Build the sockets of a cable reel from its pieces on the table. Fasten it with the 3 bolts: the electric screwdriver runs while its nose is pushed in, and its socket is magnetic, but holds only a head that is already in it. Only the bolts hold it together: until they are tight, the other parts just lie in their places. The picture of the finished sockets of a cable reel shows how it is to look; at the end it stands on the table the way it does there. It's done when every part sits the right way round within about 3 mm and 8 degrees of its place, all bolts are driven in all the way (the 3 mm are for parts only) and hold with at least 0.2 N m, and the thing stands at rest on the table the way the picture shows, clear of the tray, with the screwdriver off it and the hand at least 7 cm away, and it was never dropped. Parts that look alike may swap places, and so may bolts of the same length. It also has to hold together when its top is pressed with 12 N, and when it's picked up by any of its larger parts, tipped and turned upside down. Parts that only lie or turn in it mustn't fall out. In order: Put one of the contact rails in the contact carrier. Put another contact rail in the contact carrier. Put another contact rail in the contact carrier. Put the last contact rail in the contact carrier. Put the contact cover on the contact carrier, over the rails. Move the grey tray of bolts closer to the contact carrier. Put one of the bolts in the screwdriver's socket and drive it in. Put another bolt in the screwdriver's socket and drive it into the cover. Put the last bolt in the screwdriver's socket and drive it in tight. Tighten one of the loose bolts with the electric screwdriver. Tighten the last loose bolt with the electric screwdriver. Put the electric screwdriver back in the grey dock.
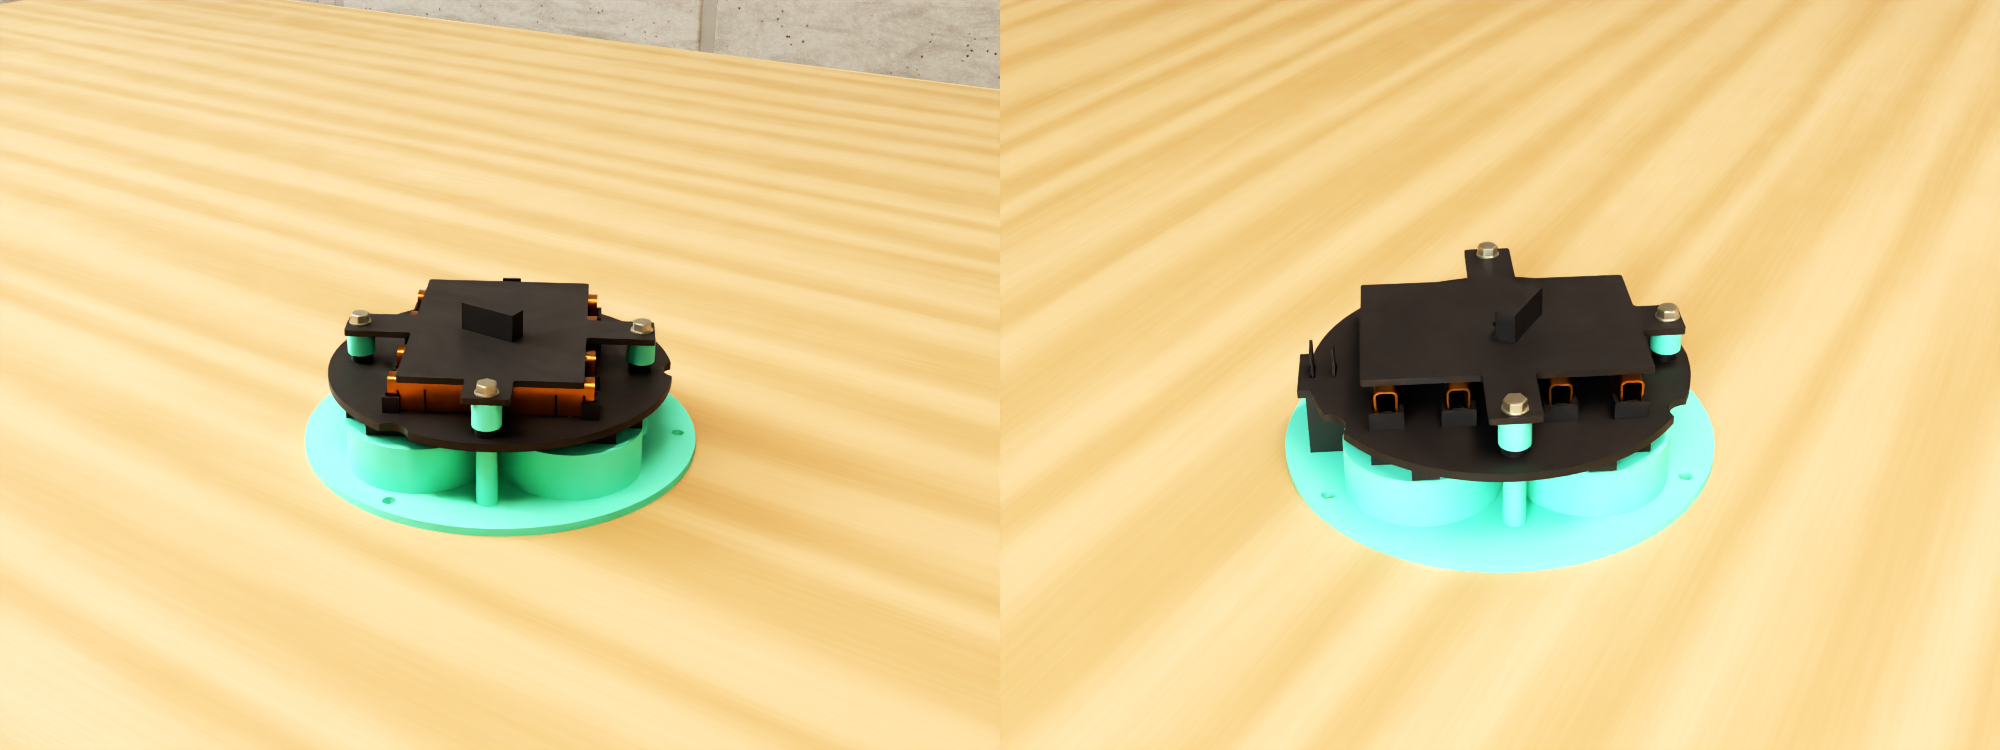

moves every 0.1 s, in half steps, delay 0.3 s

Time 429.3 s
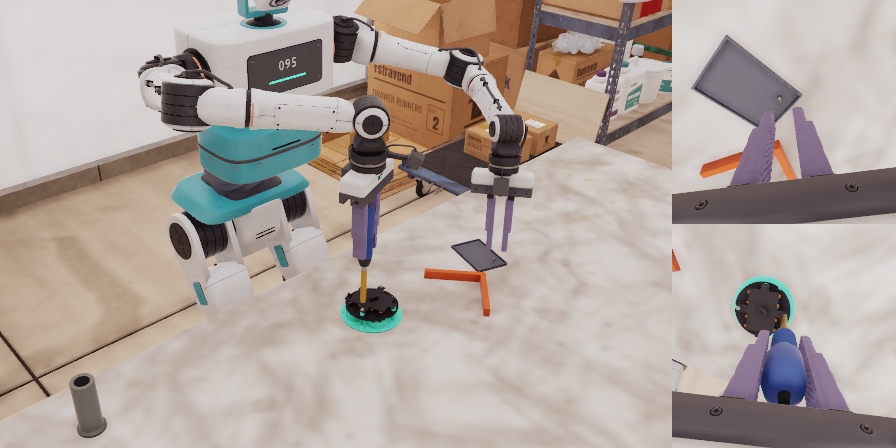C531 R510691534499600500453500412035e435617531 L586724589500598478595494471022e574650678

L500532500500494500496
L499526497
L499518497
L499512497
L498508499
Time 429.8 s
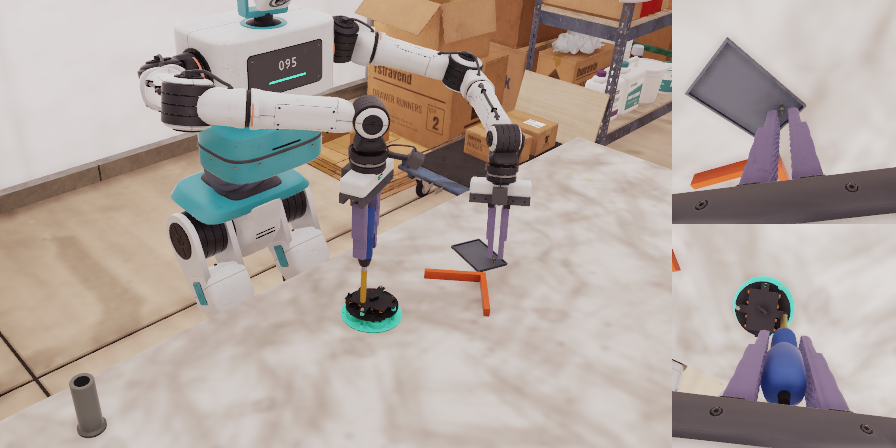C531 R510691534499600500453500412035e435617531 L586731590501598478597494476012e573653678

hold
L500500500
L500500500500500500496
hold
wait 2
L502500501500500500497
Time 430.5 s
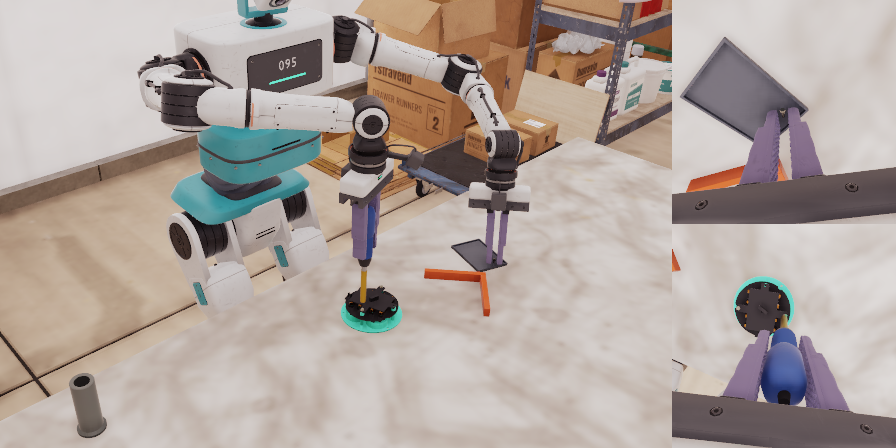C531 R510691534499600500453500412035e435617531 L586733589501598478597494476012e573654677

L500500500
hold
L500500500500500500504
hold
hold
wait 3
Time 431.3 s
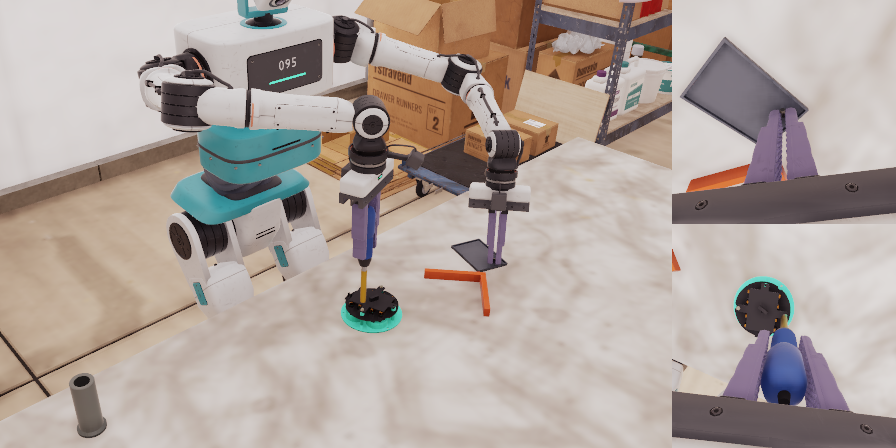C531 R510691534499600500453500412035e435617531 L586733589501598478597494476006e573654677

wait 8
L500496500
L500494500
L497490501
L495486504
L491488511e505488515
L486492515
L486500515
L489506514
